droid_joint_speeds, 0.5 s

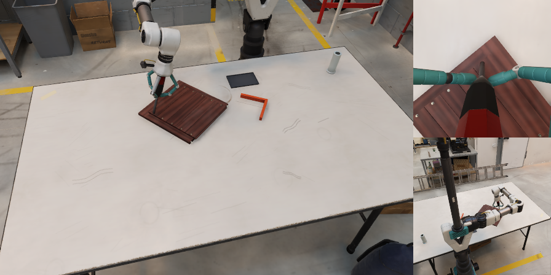R joints 90 90 -89 91 -108 85 33, 446 -639 856, 4 -29 -96, -86 47 -18, 18, tips 0 -16 166, 11 10 166, -14 7 167. Torso joints 291. Base. Camera 1486 -702 1783, -63 18 -76, 26 96 1

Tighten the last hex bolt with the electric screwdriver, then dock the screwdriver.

[0.03, 0.00, 0.07, 0.10, -0.07, 0.13, 0.06, 0.98, 0.000, 0.000, 0.000, 0.002, -0.005, 0.000, 0.000, 0.002, 0.002, 0.000, 0.000, 0.000, 0.000]
